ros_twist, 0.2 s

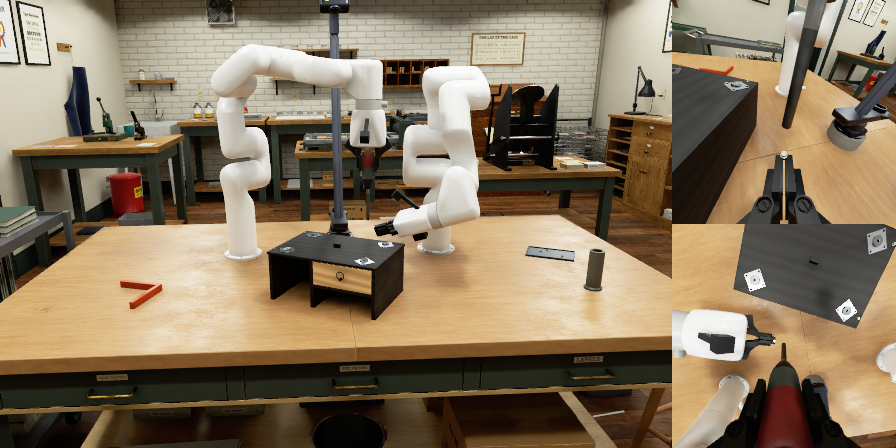R 264 73 340, 1 -1 -100, -21 -98 1, 36. L 278 119 143, -39 -86 -33, -92 36 17, 2. Camera 1756 -84 585, -96 4 -27, 5 100 -1

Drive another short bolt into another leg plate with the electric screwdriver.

right_twist: {linear: {x: -0.011, y: 0.023, z: -0.007}, angular: {x: 0.00, y: 0.00, z: 0.00}}
right_gripper: {position: 0.000}
left_twist: {linear: {x: 0.000, y: 0.000, z: 0.000}, angular: {x: 0.00, y: 0.00, z: 0.00}}
left_gripper: {position: 0.000}
